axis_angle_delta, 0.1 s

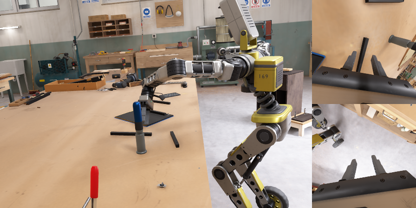R 354 -354 124, 0 0 -100, 92 -39 0, 45. L 419 484 68, -21 53 -82, -29 77 57, 45. Base. Camera -479 1525 521, 60 -76 -26, -80 -60 -8

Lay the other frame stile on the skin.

left position: 0.1 0.1 0.0
base: 0.0 0.0 0.0
